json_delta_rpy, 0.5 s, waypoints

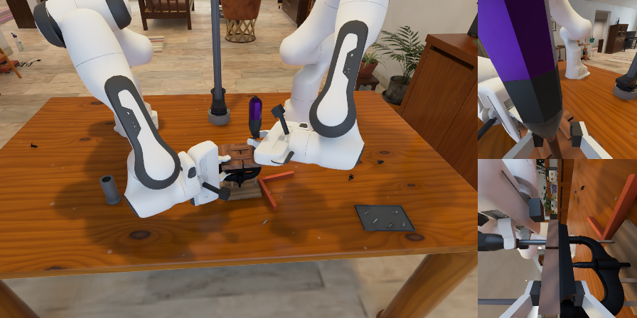R 487 17 133, -51 86 0, 0 0 -100, 34. L 456 102 209, -47 -88 -9, -87 48 -8, 30. Camera 1118 3 669, -78 6 -63, 7 100 1

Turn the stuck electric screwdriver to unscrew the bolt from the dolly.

{"right": {"position": {"x": -0.3, "y": 0.2, "z": -0.4}, "rotation": {"roll": 0.0, "pitch": 0.1, "yaw": -0.1}, "grip": 0.00}, "left": {"position": {"x": 2.1, "y": 1.9, "z": -2.0}, "rotation": {"roll": 0.8, "pitch": 0.1, "yaw": -31.1}}}
